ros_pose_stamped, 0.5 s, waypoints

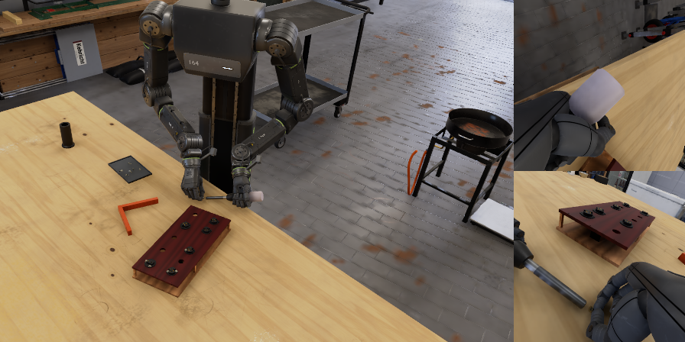R 310 32 757, 0 37 -93, 100 0 0, 0, tips 15 33 90, 17 43 91, 5 37 56, -8 35 50, -18 34 46. L 361 187 813, 99 3 11, -8 -41 91, 0, tips 29 -53 86, 17 -30 59, 5 -29 59, -8 -25 55, -18 -25 53. Base. Camera 1541 431 1787, -81 -14 -57, -22 97 8
right_pose: {position: {x: 0.3096, y: 0.0318, z: 0.7573}, orientation: {x: -0.696, y: -0.693, z: -0.134, w: 0.134}}
right_gripper: {position: 0.0000}
right_thumb: {thumb_x: 0.0148, thumb_y: 0.0335, thumb_z: 0.0899}
right_index: {index_x: 0.0168, index_y: 0.0430, index_z: 0.0913}
right_middle: {middle_x: 0.0055, middle_y: 0.0366, middle_z: 0.0563}
right_ring: {ring_x: -0.0081, ring_y: 0.0348, ring_z: 0.0503}
right_little: {little_x: -0.0177, little_y: 0.0338, little_z: 0.0459}
left_pose: {position: {x: 0.3611, y: 0.1871, z: 0.8126}, orientation: {x: 0.555, y: 0.371, z: 0.631, w: 0.394}}
left_gripper: {position: 0.0000}
left_thumb: {thumb_x: 0.0294, thumb_y: -0.0532, thumb_z: 0.0864}
left_index: {index_x: 0.0166, index_y: -0.0303, index_z: 0.0587}
left_middle: {middle_x: 0.0047, middle_y: -0.0290, middle_z: 0.0587}
left_ring: {ring_x: -0.0076, ring_y: -0.0254, ring_z: 0.0554}
left_little: {little_x: -0.0179, little_y: -0.0246, little_z: 0.0532}
base: {forward: 0.0000, left: 0.0000, turn_left: 0.000}

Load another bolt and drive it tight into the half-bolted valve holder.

right_pose: {position: {x: 0.3096, y: 0.0318, z: 0.7567}, orientation: {x: -0.696, y: -0.693, z: -0.134, w: 0.134}}
right_thumb: {thumb_x: 0.0149, thumb_y: 0.0363, thumb_z: 0.0887}
right_index: {index_x: 0.0170, index_y: 0.0402, index_z: 0.0900}
right_middle: {middle_x: 0.0055, middle_y: 0.0376, middle_z: 0.0543}
right_ring: {ring_x: -0.0081, ring_y: 0.0358, ring_z: 0.0483}
right_little: {little_x: -0.0178, little_y: 0.0346, little_z: 0.0438}
left_pose: {position: {x: 0.3628, y: 0.1761, z: 0.8114}, orientation: {x: 0.557, y: 0.369, z: 0.633, w: 0.391}}
left_thumb: {thumb_x: 0.0283, thumb_y: -0.0553, thumb_z: 0.0852}
left_index: {index_x: 0.0179, index_y: -0.0394, index_z: 0.0468}
left_middle: {middle_x: 0.0043, middle_y: -0.0370, middle_z: 0.0487}
left_ring: {ring_x: -0.0088, ring_y: -0.0355, ring_z: 0.0436}
left_little: {little_x: -0.0188, little_y: -0.0326, little_z: 0.0383}
base: {forward: 0.0001, left: -0.0001, turn_left: 0.000}
